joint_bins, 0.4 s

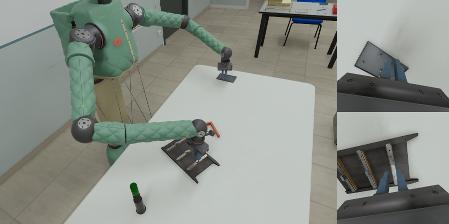R joints 61 50 -78 91 71 -80 153, 803 -344 68, -1 -2 -100, 93 -38 0, 20. L joints 38 66 -58 98 68 -77 -41, 688 523 35, 0 0 -100, -94 -34 0, 11. Torso joints 770. Camera 1070 -1028 1011, -40 65 -65, 88 46 -8

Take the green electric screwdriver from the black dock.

138 141 124 137 138 126 37 148 128 128 128 128 128 128 128 25 127
